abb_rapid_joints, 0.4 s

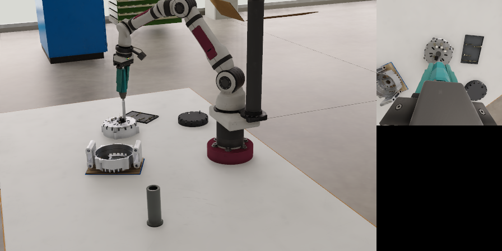R joints 51 31 85 -17 65 -18, 301 -376 956, 10 -11 -99, -78 -62 -1, 31. Camera 748 1583 1561, -32 -87 -36, -93 36 -2
MoveAbsJ [51.4,31.0,84.9,-17.4,64.9,-17.7], vmax, fine, tool0;
g_MoveTo 30.9;

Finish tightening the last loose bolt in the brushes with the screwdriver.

MoveAbsJ [51.4,31.2,85.3,-17.2,64.3,-17.5], vmax, fine, tool0;
g_MoveTo 20.9;
